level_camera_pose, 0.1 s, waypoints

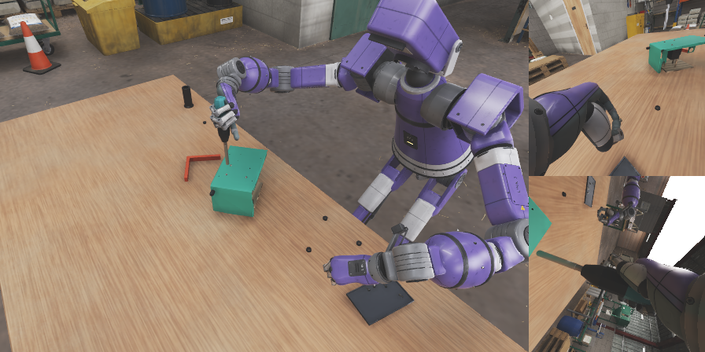R -154 517 810, -67 33 -67, 70 -5 -72, 0, tips 65 96 78, 21 36 85, 5 31 77, -12 23 57. L 185 752 507, -3 92 39, 100 3 -1, 0, tips 18 -39 106, 19 -51 108, 6 -44 68, -10 -41 61. Base. Camera 845, 0 65 76, 100 0 0
R461629452433533433570495428000t500500500i500500500m500500500r500500500 L546688377497592539600503499000t500500500i500500500m500500500r500500500 B500500500

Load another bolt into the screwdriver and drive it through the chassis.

R463623450435532431570490429000t499499502i500499490m500502492r500505495 L540684381491585551600507506000t500499499i500502499
